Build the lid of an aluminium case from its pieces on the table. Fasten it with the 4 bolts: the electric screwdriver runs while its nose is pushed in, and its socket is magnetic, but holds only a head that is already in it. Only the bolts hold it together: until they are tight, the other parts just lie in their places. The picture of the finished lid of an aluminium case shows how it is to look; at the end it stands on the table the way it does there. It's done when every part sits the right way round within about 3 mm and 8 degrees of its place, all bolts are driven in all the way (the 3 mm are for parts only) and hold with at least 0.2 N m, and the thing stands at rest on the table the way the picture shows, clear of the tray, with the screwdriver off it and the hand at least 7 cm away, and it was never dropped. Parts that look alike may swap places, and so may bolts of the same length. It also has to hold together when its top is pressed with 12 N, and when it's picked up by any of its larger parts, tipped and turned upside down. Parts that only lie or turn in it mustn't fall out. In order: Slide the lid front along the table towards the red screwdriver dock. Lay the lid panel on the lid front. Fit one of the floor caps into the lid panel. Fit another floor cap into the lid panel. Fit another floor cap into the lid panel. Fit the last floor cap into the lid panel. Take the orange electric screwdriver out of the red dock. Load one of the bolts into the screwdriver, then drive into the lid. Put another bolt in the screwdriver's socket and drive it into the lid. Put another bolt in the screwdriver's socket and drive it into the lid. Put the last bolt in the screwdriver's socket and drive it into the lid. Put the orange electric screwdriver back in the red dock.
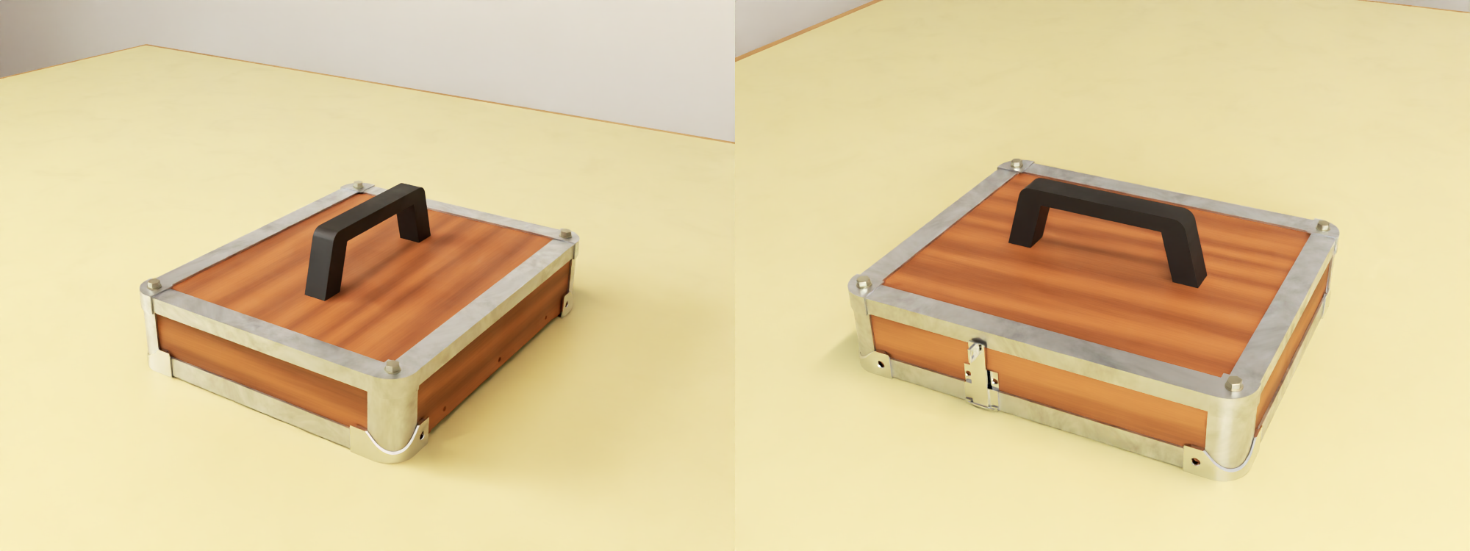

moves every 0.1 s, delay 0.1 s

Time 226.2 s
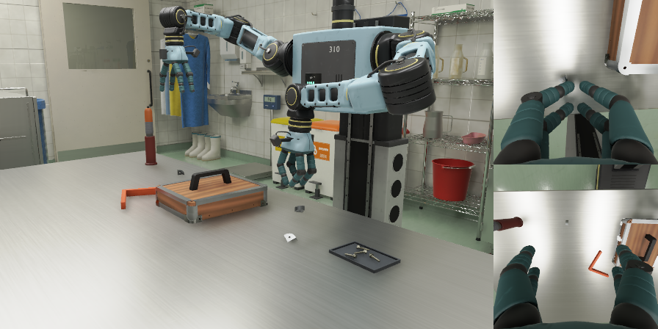C512 R443511613500600499562499422112t519434631i519566631m481566631r481434631e493462670 L532570526494600501450497586012t519515631i519487630m481486631r481513630e577505463

L523509492499521495500
L515506495499514496500e506494497
L508503497
L503500499500503499500
L502500500
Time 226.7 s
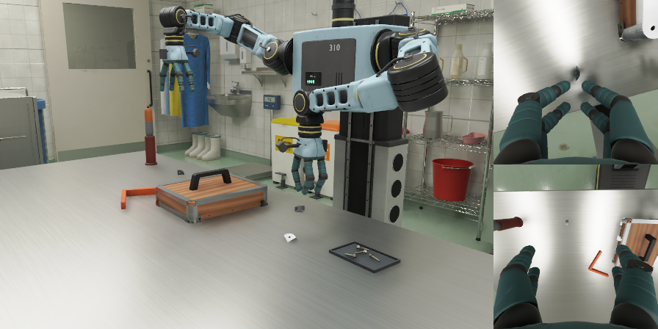C512 R443511613500600499562499422112t519434631i519566631m481566631r481434631e493461670 L538572524499600500468500595015t519516631i519484631m481484631r481515631e580503461

hold
hold
hold
L501500500
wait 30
L501500499
L502506494
L502512487
L502516485
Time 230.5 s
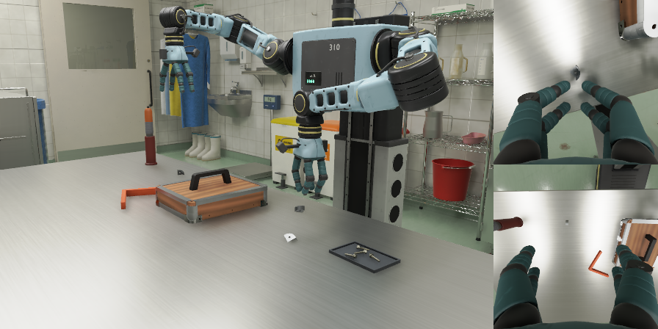C512 R443511613500600499562499422112t519434631i519566631m481566631r481434631e493461670 L538574523500600500469500595015t519516631i519484631m481484631r481516631e581503461

L501516485
L501515491
L502514495
L502513499
L502512500
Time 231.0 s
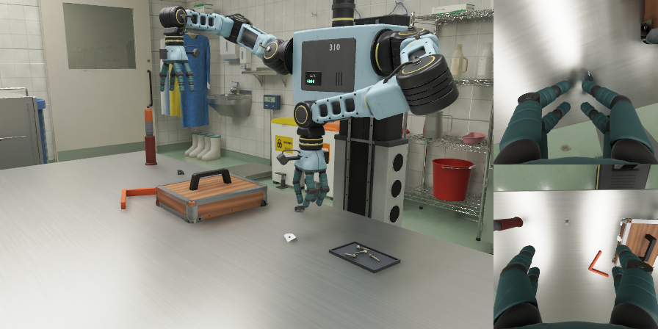C512 R443511613500600499562499422112t519434631i519566631m481566631r481434631e493461670 L539580518500600500469500595015t519516631i519484631m481484631r481516631e584505461

L500508503
L499503507
L498500510
L498499511
L498499511
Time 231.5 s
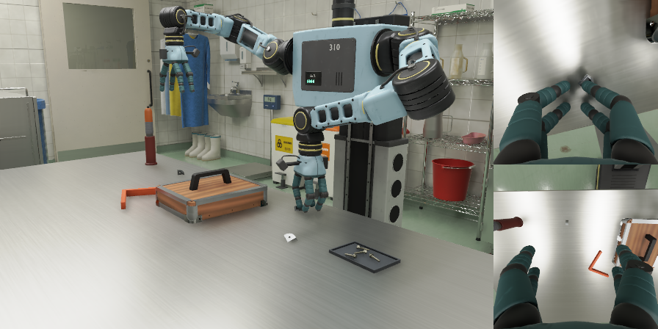C512 R443511613500600499562499422112t519434631i519566631m481566631r481434631e493461670 L538583521500600500469500595015t519516631i519484631m481484631r481516631e582507462

L498499511
L497498511
L497498510
L497498510
L498498509
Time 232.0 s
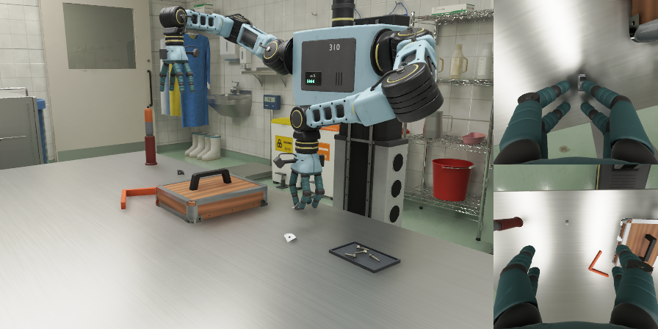C512 R443511613500600499562499422112t519434631i519566631m481566631r481434631e493461670 L536582525500600500469500595015t519516631i519484631m481484631r481516631e577509464

L499496509
L500495508
L499494509
L498494510
L497496510
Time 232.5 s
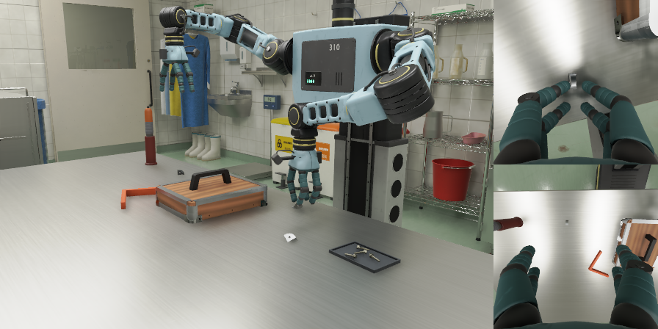C512 R443511613500600499562499422112t519434631i519566631m481566631r481434631e493461670 L536581529500600500469500595015t519516631i519484631m481484631r481516631e575509465

L497497510
L498499510
L498500509
L495500504
L493500497
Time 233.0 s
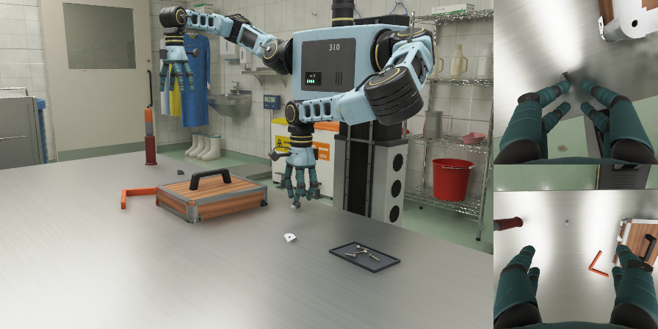C512 R443511613500600499562499422112t519434631i519566631m481566631r481434631e493461670 L534580533500600500469500595015t519516631i519484631m481484631r481516631e570510468

L491499492
L491499490
L493499492
hold
hold
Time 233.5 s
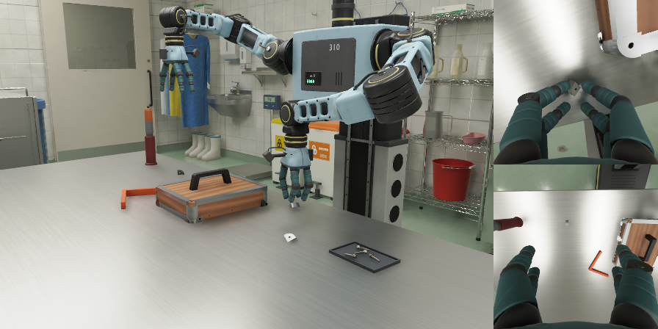C512 R443511613500600499562499422112t519434631i519566631m481566631r481434631e493461670 L530580531500600500468500595015t519516631i519484631m481484631r481516631e570509468

hold
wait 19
L501502499500501501500
L502506497500503501500
L502509496
L502511497
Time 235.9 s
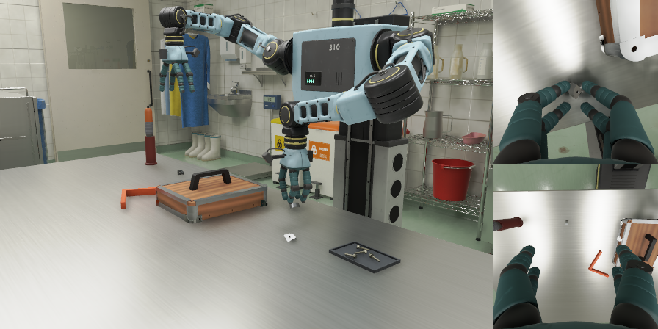C512 R443511613500600499562499422112t519434631i519566631m481566631r481434631e493461670 L530581530499600500471500596015t519516631i519484631m481484631r481516631e571509467

L502510498
L502507497
L503503495
L503500493
L504499493
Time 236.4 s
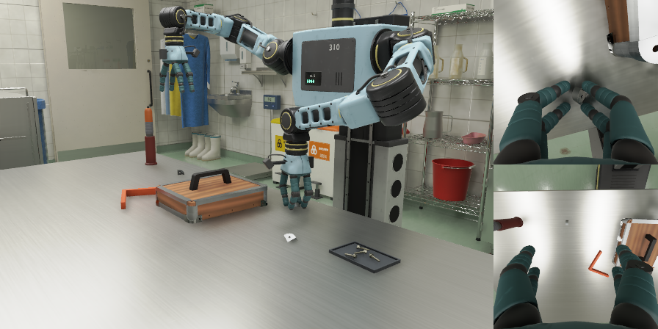C512 R443511613500600499562499422112t519434631i519566631m481566631r481434631e493461670 L530584528499600500471500596015t519516631i519484631m481484631r481516631e572510467

L504499493
hold
L501500499
L499500503
L498501507
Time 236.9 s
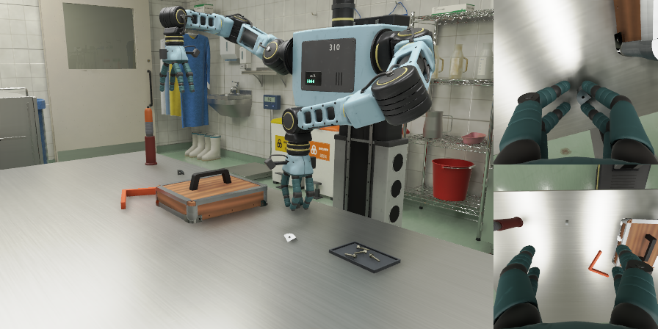C512 R443511613500600499562499422112t519434631i519566631m481566631r481434631e493461670 L531584526499600500471500596015t519516631i519484631m481484631r481516631e574510466

L498502507
L500503504
hold
L501501500500500500500
Lt500495500i500504500m500504500r500496500
hold
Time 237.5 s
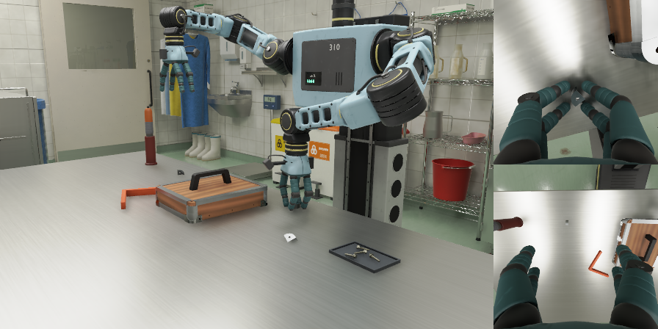C512 R443511613500600499562499422112t519434631i519566631m481566631r481434631e493461670 L530584528499600500471500596015t519516631i519484631m481484631r481516631e572511467

Lt500495500i500504500m500505500r500496500
L502501500t500495500i500504500m500505500r500495500
Lt500495500i500504500
Lt500494500i500504500m500505500r500495500
Lt500495500i500504500m500505500r500495500
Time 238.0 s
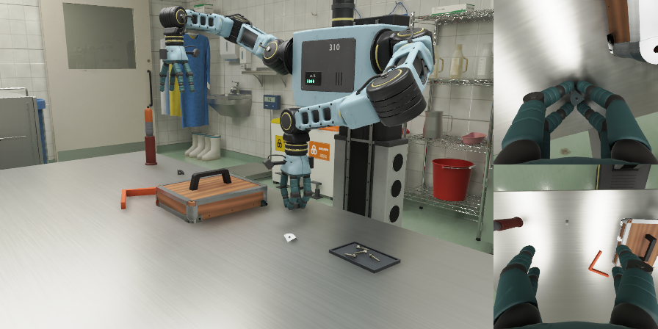C512 R443511613500600499562499422112t519434631i519566631m481566631r481434631e493461670 L530584529499600500471500596000t519508631i519491631m481491631r481508631e572511467

Li500504500m500505500
Lt500497499i500502499m500502499r500498499
Lt500497499i500503499m500502499r500498499
hold
L501498499
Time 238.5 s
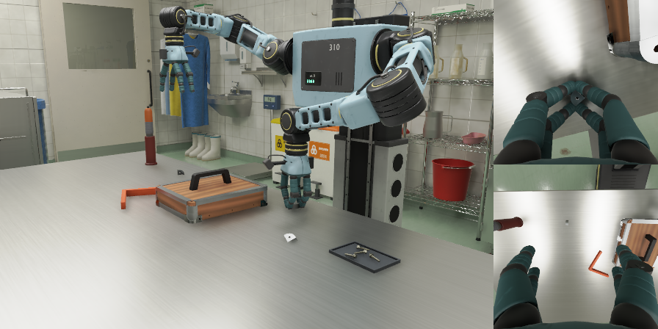C512 R443511613500600499562499422112t519434631i519566631m481566631r481434631e493461670 L530584529499600500471500596000t519505631i519493631m481494631r481505631e572511467

L501494499
L501491500
L502488501
L502486501
L502486500
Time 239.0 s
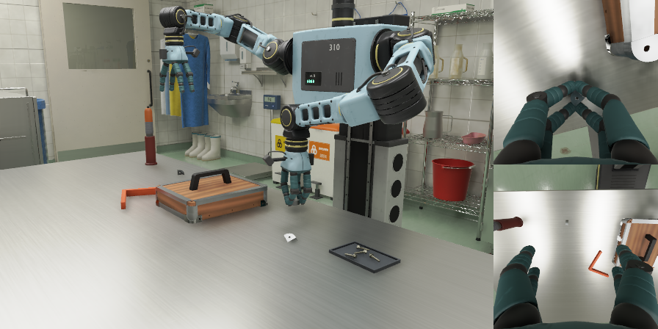C512 R443511613500600499562499422112t519434631i519566631m481566631r481434631e493461670 L530581529499600500471500596000t519504631i519493631m481494631r481505631e572509467

hold
hold
hold
L501499500
hold
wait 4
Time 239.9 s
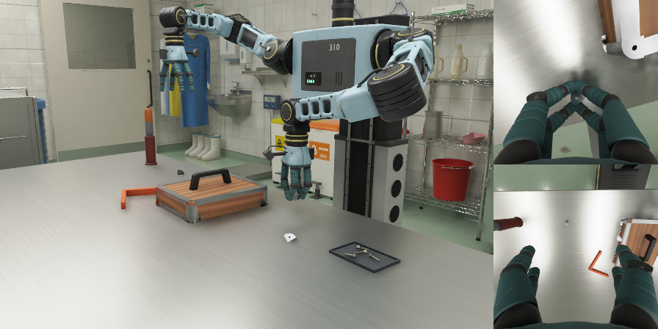C512 R443511613500600499562499422112t519434631i519566631m481566631r481434631e493461670 L530578529499600500471500596000t519504631i519493631m481494631r481505631e572508466

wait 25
Li500503499
hold
Li500502499
hold
hold
hold
hold
hold
hold
hold
hold
hold
hold
hold
hold
hold
L499498497500501500500
L495495491500502500500
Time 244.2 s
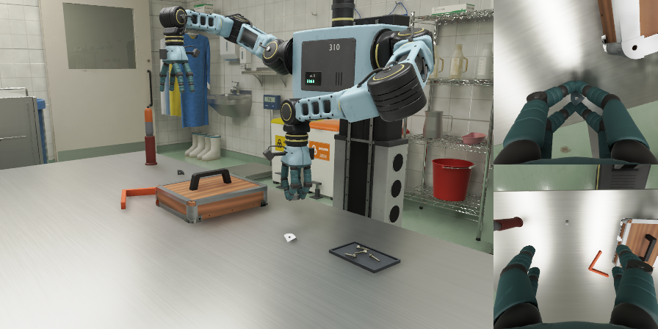C512 R443511613500600499562499422112t519434631i519566631m481566631r481434631e493461670 L530578529499600500471500596000t519504631i519494631m481494631r481505631e572508466

L489493484500504500500
L484491477500506500500
L479488472500507500500
L476486467500508501500
L475485464500509501500
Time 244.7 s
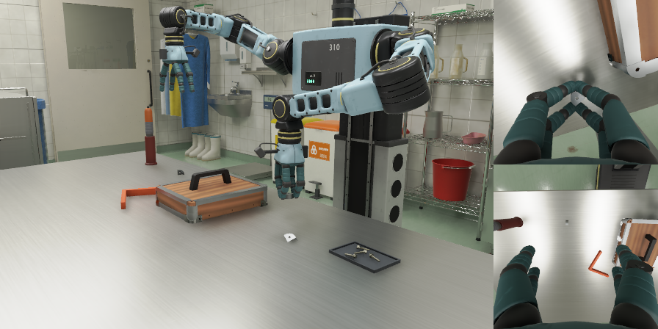C512 R443511613500600499562499422112t519434631i519566631m481566631r481434631e493461670 L524575520500600500478500598000t519504631i519494631m481494631r481505631e573505465

L474484461500510501500
L473484461499510500500
L472485462499510500500
L473486462499509500500
L473485461500509501500
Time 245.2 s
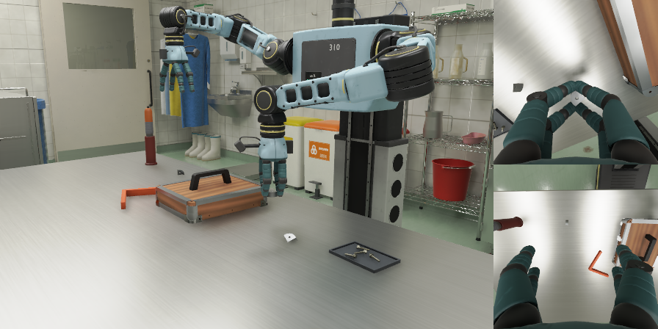C512 R443511613500600499562499422112t519434631i519566631m481566631r481434631e493461670 L512569504500600500492500600000t519504631i519494631m481494631r481505631e575499463

L474484460500509501500
L474484460500510501500
L474485461499510501500
L473486462499510500500
L474486464499509501500
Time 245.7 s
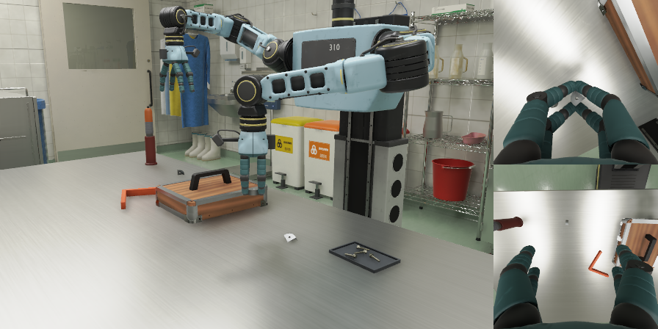C512 R443511613500600499562499422112t519434631i519566631m481566631r481434631e493461671 L499562486500600500508500600000t519504631i519494631m481494631r481505631e571495464

L477486467500508501500
L482487472500507501500
L486488477499505501500
L490491484499504501500
hold
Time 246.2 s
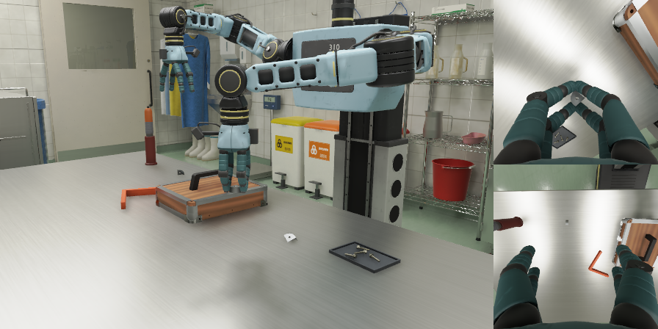C512 R443511613500600499562499422112t519434631i519566631m481566631r481434631e493461671 L490557474499600500518500598000t519504631i519494631m481494631r481505631e567493466

hold
hold
L501499500
hold
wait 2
B500495500
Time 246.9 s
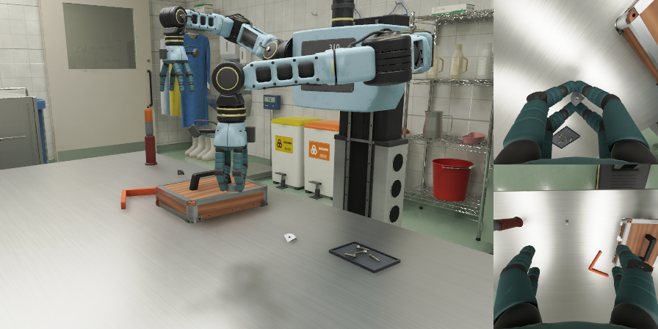C512 R443511613500600499562499422112t519434631i519566631m481566631r481434631e493461671 L489556474499600500519500598000t519504631i519494631m481494631r481505631e566493466

B499484500
B499470501
B498458501
B498451501
B498449501
